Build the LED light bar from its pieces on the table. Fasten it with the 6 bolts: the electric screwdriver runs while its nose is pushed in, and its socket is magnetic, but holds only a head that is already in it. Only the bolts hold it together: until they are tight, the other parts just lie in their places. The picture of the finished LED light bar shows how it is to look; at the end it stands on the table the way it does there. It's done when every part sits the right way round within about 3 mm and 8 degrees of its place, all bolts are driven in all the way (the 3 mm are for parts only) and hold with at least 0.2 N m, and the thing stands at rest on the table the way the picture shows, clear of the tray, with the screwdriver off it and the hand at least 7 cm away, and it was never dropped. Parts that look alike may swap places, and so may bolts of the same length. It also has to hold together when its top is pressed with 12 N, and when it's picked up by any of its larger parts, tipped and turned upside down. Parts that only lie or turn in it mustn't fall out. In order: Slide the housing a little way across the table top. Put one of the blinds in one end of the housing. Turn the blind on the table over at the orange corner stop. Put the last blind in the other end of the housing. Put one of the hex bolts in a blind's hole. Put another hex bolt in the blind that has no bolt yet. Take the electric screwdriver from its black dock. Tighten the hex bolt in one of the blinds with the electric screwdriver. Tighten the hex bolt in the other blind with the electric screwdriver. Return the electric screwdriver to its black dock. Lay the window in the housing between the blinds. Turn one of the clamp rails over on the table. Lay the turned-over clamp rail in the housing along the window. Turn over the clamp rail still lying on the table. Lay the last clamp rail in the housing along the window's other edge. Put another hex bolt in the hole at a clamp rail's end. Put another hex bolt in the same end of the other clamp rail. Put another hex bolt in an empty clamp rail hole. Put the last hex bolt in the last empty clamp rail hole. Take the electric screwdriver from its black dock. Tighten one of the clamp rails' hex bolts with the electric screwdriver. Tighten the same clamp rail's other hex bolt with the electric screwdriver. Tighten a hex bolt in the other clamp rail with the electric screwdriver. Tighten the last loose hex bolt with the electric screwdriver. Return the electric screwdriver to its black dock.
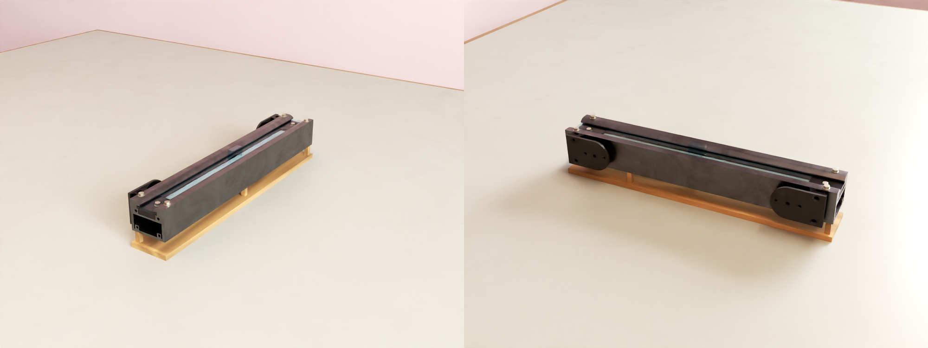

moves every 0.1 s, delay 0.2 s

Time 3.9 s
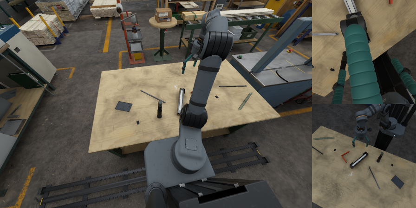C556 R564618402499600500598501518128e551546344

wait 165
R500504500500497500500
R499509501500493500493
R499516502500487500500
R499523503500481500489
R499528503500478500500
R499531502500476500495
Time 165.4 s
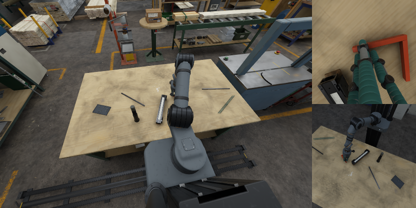C556 R547704421508598520598488518027e538581376

R491505484488500505500
R494509489494500503500
R497511493
R498510495
R498508495
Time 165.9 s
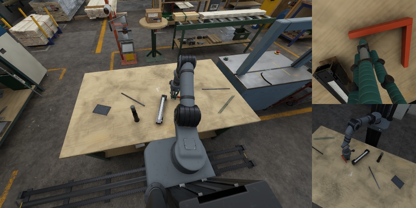C556 R544706414501600500598499520026e541585378

R498506495
R498505495
hold
hold
hold
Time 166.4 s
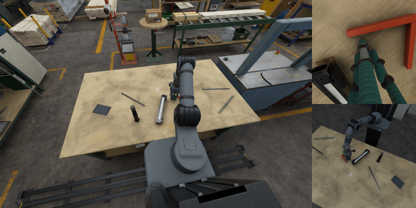C556 R543710412500600502598499520026e541586379

hold
hold
hold
hold
hold
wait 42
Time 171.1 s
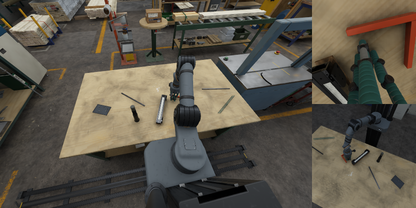C556 R543710411500600501598500520026e540586379

R499505498498500500526
hold
hold
R500503499
hold
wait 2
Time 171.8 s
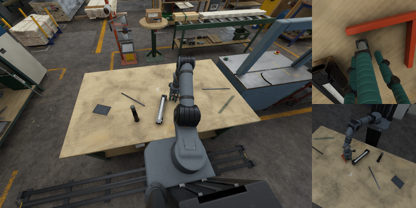C556 R543710410500600499598500520052e540587379

hold
hold
hold
hold
hold
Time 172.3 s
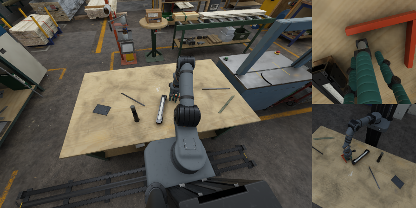C556 R543711410500600499598500520050e540587379

hold
hold
hold
hold
hold
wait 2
